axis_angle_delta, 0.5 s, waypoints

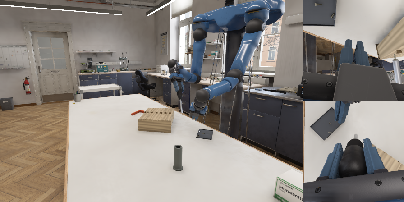R 478 -88 287, 27 56 -78, 96 -18 20, 37. L 491 55 119, -39 -48 -79, 52 -82 24, 8. Base. Camera 1428 722 501, -63 -74 -23, -76 65 -2

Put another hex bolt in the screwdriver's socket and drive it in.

right position: 8.6 -1.7 1.8; rotation: -0.24 0.44 -0.87 35.2; gripper: 2.8
left position: -1.7 1.2 -2.0; rotation: 0.01 -0.42 -0.91 37.3; gripper: 0.9
base: 0.0 0.0 0.0
